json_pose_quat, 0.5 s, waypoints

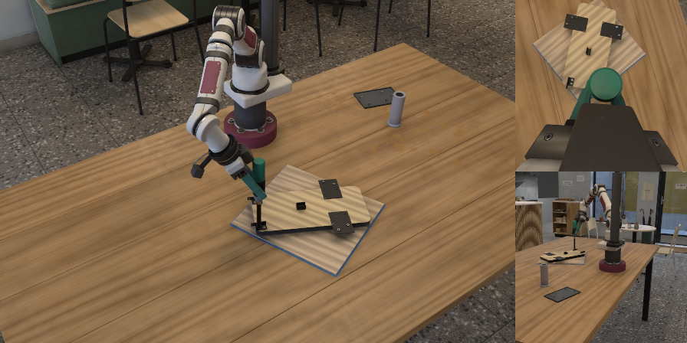R 389 -225 166, 18 47 -87, 94 -35 0, 30. Camera 1183 -754 1045, -63 42 -65, 55 83 0
{"arm": {"position": [0.389, -0.225, 0.166], "rotation": [0.147, -0.794, -0.550, -0.213], "gripper": 0.030}}

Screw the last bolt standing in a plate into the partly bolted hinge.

{"arm": {"position": [0.390, -0.223, 0.166], "rotation": [0.148, -0.794, -0.550, -0.212], "gripper": 0.000}}
